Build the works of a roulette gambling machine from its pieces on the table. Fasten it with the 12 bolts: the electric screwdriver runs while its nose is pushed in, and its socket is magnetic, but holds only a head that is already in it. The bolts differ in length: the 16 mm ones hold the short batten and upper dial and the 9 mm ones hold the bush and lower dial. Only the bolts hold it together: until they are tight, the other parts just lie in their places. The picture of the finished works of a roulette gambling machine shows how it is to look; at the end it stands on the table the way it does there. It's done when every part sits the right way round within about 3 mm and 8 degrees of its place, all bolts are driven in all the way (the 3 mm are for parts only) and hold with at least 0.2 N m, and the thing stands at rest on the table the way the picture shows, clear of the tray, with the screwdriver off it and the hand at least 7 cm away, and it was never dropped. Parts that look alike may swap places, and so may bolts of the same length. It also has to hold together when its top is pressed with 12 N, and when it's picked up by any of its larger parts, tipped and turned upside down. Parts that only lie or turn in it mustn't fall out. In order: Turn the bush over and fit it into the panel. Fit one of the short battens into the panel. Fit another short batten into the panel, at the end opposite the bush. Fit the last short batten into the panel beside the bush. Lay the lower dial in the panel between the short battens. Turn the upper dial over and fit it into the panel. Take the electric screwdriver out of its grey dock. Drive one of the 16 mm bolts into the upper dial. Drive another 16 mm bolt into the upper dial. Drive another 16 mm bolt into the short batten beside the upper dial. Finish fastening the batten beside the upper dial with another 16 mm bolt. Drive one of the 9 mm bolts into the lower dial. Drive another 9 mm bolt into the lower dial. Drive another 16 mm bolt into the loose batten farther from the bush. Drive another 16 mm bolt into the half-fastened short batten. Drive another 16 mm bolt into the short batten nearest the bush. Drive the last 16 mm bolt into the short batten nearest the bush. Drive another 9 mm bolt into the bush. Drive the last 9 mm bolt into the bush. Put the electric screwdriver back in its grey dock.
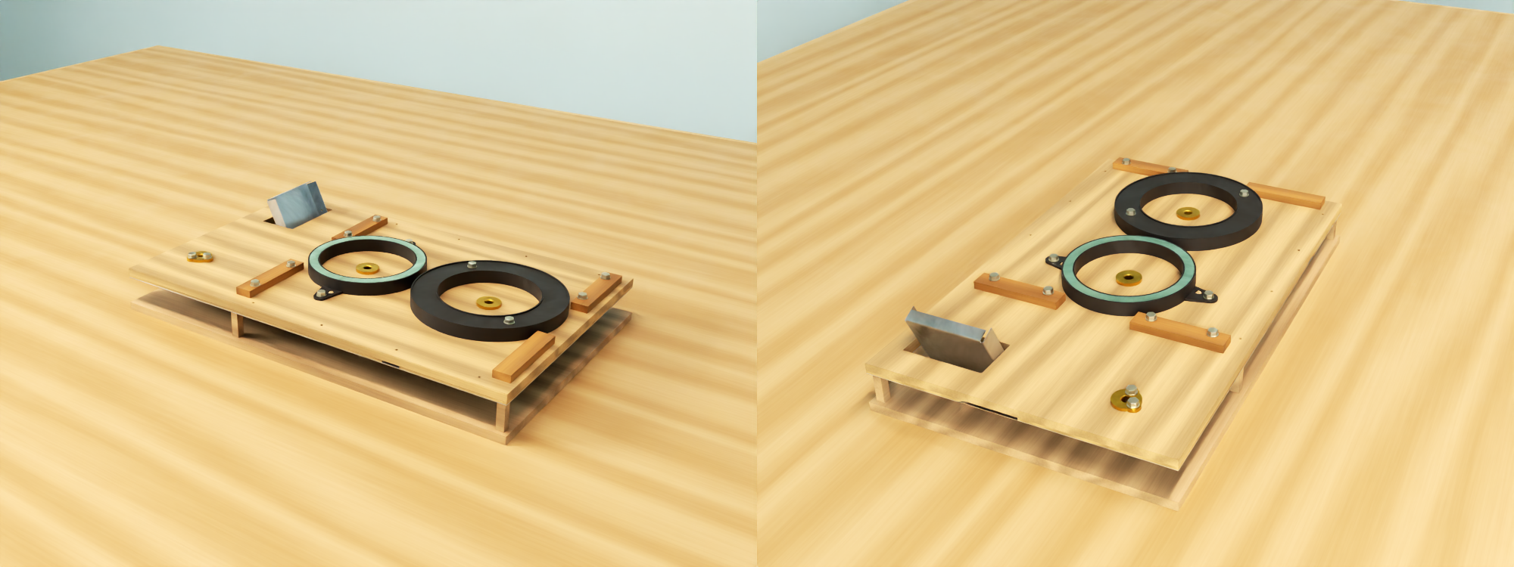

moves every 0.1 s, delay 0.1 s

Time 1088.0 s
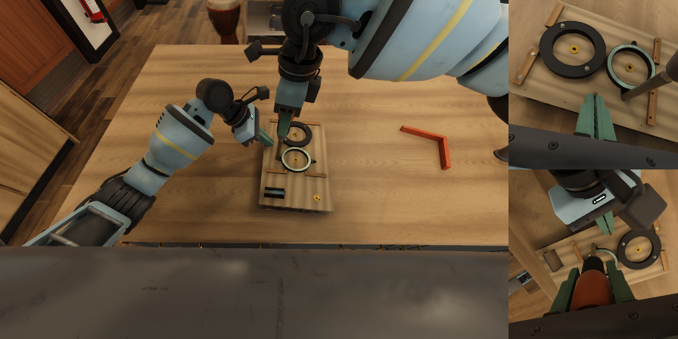C559 R519579325498600501527500596037e591532296 L514610337564577499499500400002e432594283

hold
L499502500
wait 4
R500503500
R500499500 L500502501
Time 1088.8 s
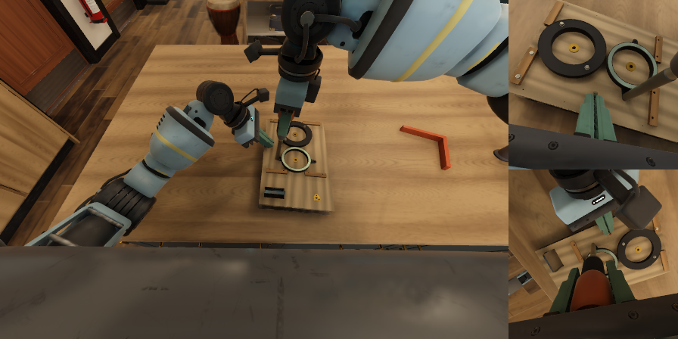C559 R519579325498600501527500596037e591532296 L514610337565576500499500400002e431594282

R500494500
R500492500
R500490500
hold
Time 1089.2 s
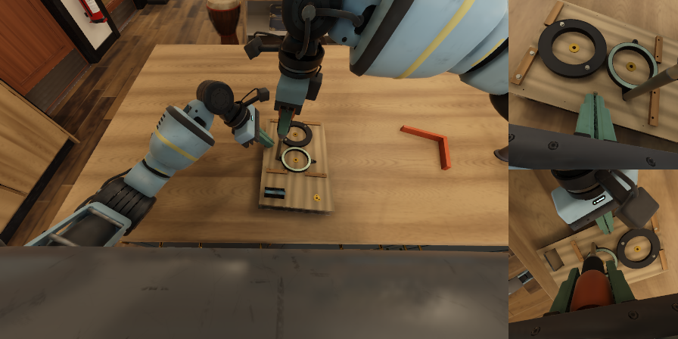C559 R519576325498600501527500596037e591531296 L514610337564576499499500400002e432594282

R500498500
hold
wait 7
R500496501 L500499500
R499492501 L500495500
